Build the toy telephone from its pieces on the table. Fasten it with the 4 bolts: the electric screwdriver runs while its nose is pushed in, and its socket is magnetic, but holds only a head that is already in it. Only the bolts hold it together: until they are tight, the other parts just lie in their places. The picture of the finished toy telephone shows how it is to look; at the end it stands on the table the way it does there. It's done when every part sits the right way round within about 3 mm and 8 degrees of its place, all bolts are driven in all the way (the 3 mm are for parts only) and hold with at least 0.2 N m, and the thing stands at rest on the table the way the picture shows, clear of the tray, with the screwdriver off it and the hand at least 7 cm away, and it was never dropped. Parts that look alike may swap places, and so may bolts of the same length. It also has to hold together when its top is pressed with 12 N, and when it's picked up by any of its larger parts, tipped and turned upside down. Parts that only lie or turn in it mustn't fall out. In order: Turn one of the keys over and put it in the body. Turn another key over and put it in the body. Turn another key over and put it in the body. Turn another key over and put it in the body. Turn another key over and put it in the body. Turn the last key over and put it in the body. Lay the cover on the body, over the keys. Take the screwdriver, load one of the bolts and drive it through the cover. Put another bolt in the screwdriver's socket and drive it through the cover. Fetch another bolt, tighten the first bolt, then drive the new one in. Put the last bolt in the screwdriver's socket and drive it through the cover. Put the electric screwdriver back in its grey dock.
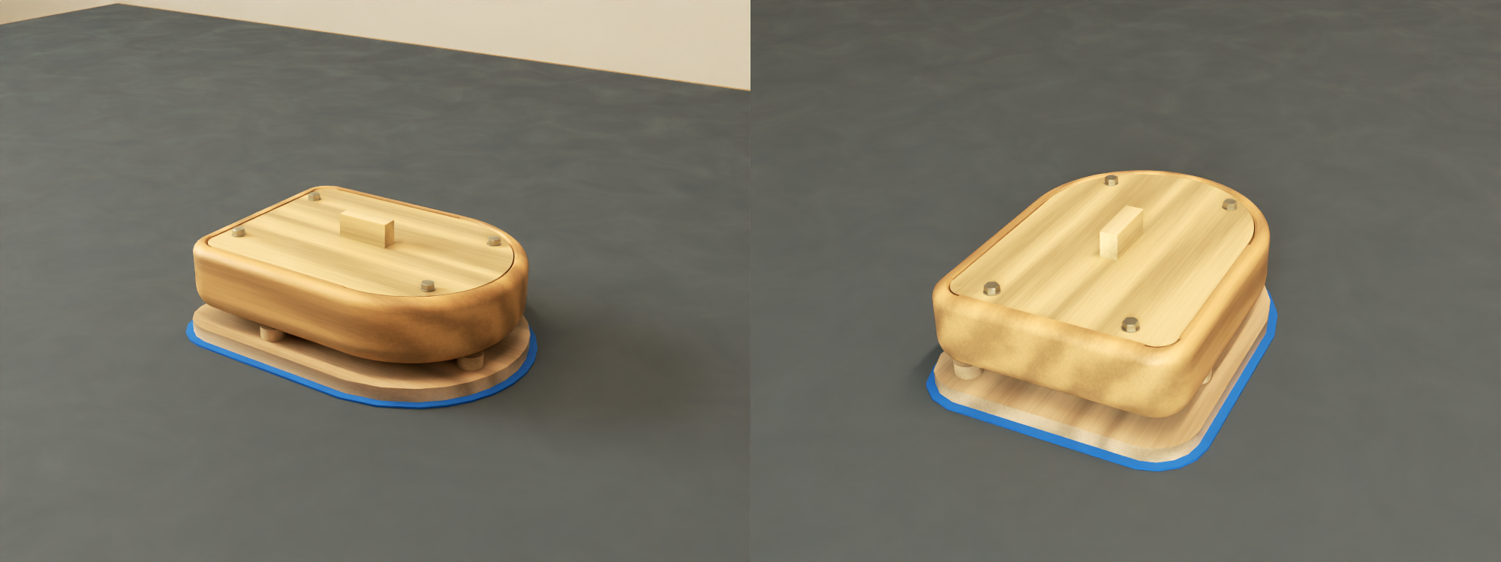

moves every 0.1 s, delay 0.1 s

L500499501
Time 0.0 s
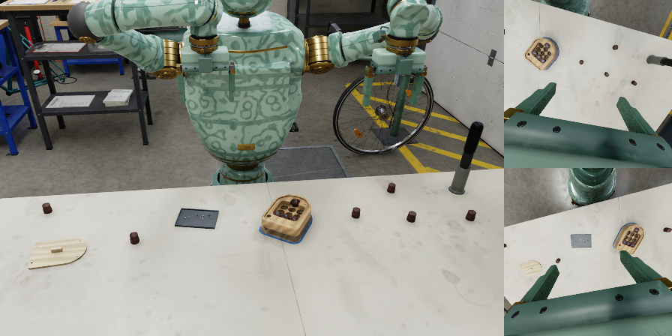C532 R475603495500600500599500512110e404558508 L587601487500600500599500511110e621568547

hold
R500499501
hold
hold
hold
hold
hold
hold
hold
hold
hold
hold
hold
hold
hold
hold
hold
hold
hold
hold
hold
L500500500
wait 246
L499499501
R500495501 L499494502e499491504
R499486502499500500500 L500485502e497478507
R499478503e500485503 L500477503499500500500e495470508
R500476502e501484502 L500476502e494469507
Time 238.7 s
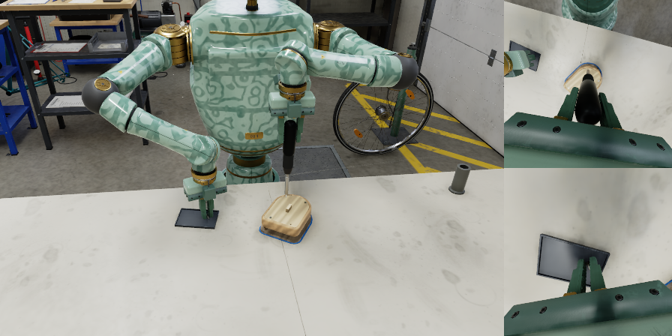C532 R471688486500600500591499541009e407600497 L528631495500600500599500511034e598588510

R501490498
R502489496
R503490495
R503493496
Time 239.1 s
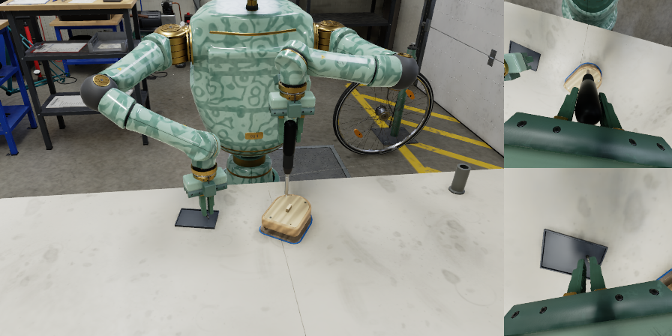C532 R472684484501600500591499541009e407598497 L528631495500600500599500511034e598588510

R501496498
hold
hold
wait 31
R500501501
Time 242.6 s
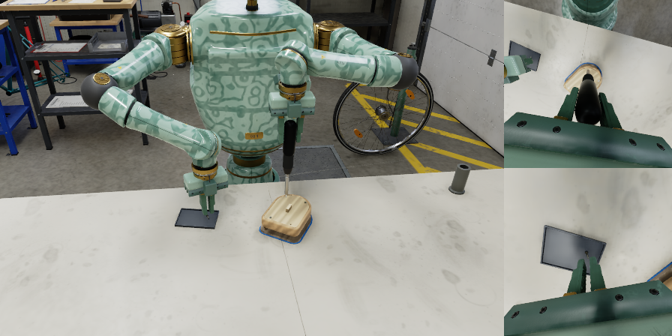C532 R472682483500600500591499541009e408597497 L528631495500600500599500511034e598588510

R500505501499499500500 L500500501
R501508500 L500502501
R501508500500498500500 L500504501
R500507500 L500505500
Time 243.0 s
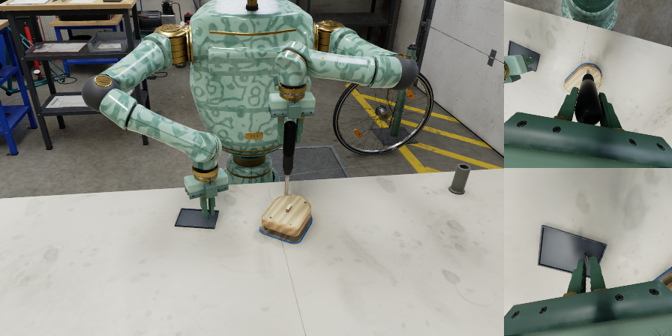C532 R472685483500600500591500542009e408598496 L528632495500600500599500511034e598588510

R500506500 L500504500
R499504500 L500505500
R499503500
R500503500
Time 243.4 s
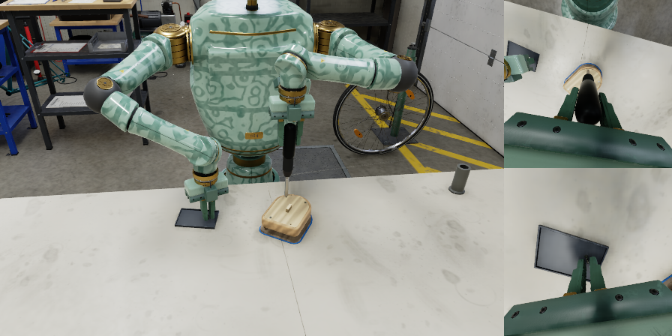C532 R472687483500600500590500543009e409599496 L528633495500600500599500511034e598590510

R500502501 L500503501
R500501501
hold
hold
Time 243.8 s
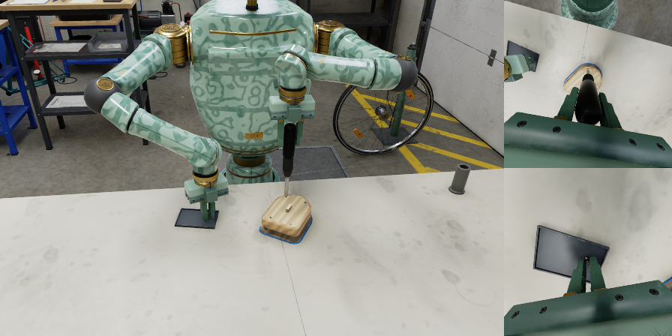C532 R472688483500600500590500543009e409600496 L528633495500600500599500511034e598590510

R500501501500500500497
hold
R500501500500500500497 L500503500
hold
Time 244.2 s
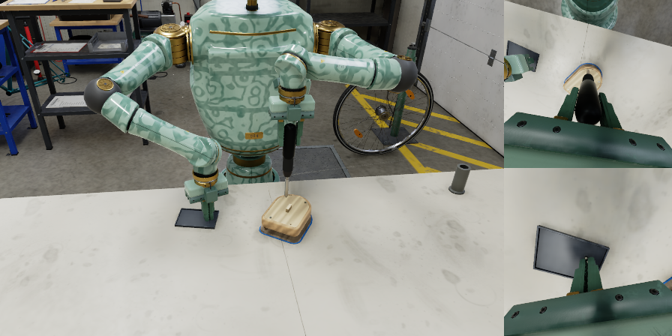C532 R472688483500600500590500543002e409600496 L528633495500600500599500511034e598590510

hold
R500501500500500500505
hold
hold
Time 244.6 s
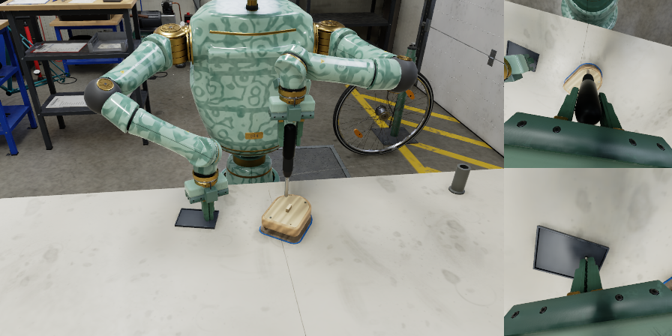C532 R472688483500600500590500543002e409600496 L528633495500600500599500511034e598590510

hold
hold
hold
L499503500
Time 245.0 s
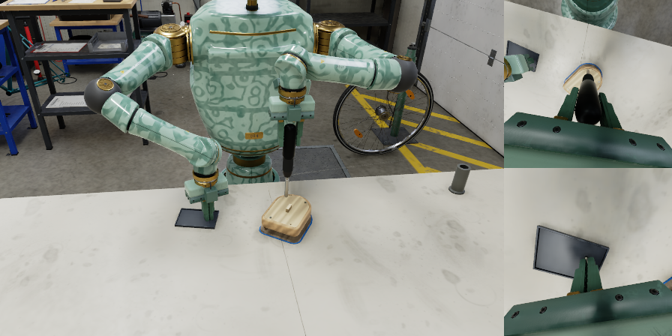C532 R472688483500600500590500543002e409600496 L528634495500600500599500511034e598590510

hold
hold
hold
L500503500
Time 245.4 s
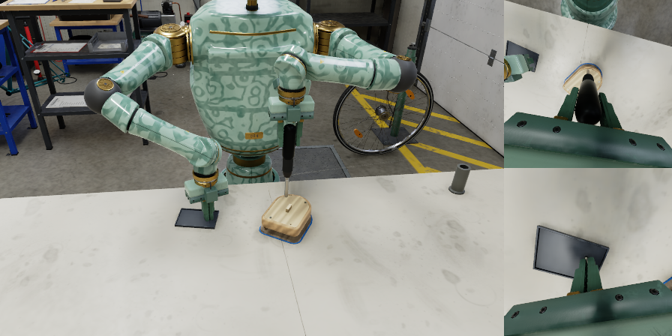C532 R472688483500600500590500543002e409600496 L528634495501600500599499511034e598590510

hold
L500503500
hold
hold
